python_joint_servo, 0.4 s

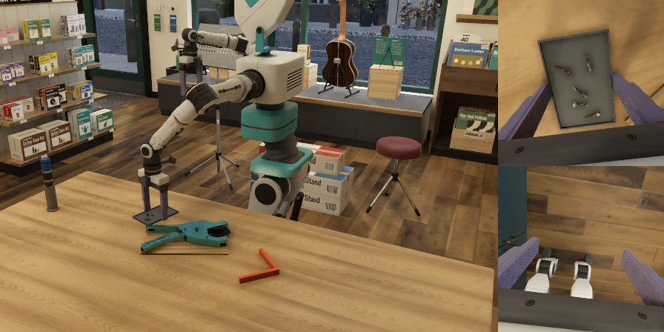R joints 104 18 -85 81 -78 102 -115, 485 -64 335, 0 0 -100, -1 -100 0, 128. L joints 28 98 -72 100 -90 45 -103, 259 560 13, 0 0 -100, -96 27 0, 96. Torso joints 392. Base. Camera -782 1871 868, 41 -83 -37, -89 -45 1
right.servo_j([1.811, 0.322, -1.475, 1.416, -1.368, 1.772, -2.010])
right.gripper.move(0.128)
left.servo_j([0.485, 1.714, -1.258, 1.743, -1.563, 0.791, -1.798])
left.gripper.move(0.096)
torso.move(0.392)
base.move(0.000, 0.000, 0.000)

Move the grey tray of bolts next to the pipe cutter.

left.servo_j([0.486, 1.715, -1.256, 1.743, -1.561, 0.796, -1.800])
left.gripper.move(0.108)
